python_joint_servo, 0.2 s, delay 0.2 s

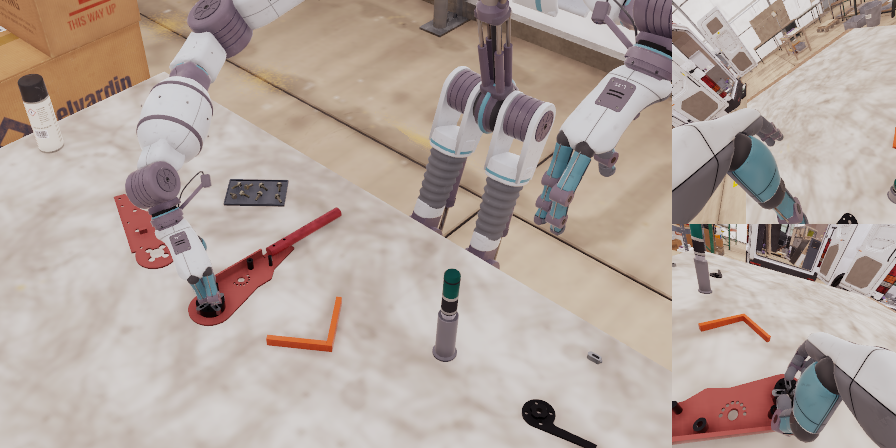R joints 71 33 -78 68 101 -51 -38, 742 -92 801, -22 10 -97, 48 88 -1, 14, tips 24 34 133, 26 83 135, 8 54 93. L joints 34 79 11 111 78 -89 19, 556 551 1314, 0 0 -100, -100 0 0, 119, tips 21 13 152, 30 -130 154, 6 -130 154. Torso joints 544. Base. Camera 1337 900 1970, -52 -54 -66, -70 71 -3
right.servo_j([1.238, 0.572, -1.364, 1.180, 1.771, -0.883, -0.662])
right.gripper.move(0.014)
right.move_thumb(0.024, 0.034, 0.133)
right.move_index(0.026, 0.083, 0.135)
right.move_middle(0.008, 0.054, 0.093)
left.servo_j([0.588, 1.373, 0.193, 1.946, 1.361, -1.559, 0.328])
left.gripper.move(0.119)
left.move_thumb(0.021, 0.013, 0.152)
left.move_index(0.030, -0.130, 0.154)
left.move_middle(0.006, -0.130, 0.154)
torso.move(0.544)
base.move(0.000, 0.000, 0.000)

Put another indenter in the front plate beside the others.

right.servo_j([1.254, 0.661, -1.464, 1.390, 1.414, -0.653, -0.077])
right.gripper.move(0.020)
right.move_thumb(0.024, 0.029, 0.133)
right.move_index(0.025, 0.087, 0.135)
right.move_middle(0.008, 0.055, 0.093)
left.servo_j([0.589, 1.374, 0.190, 1.945, 1.361, -1.558, 0.328])
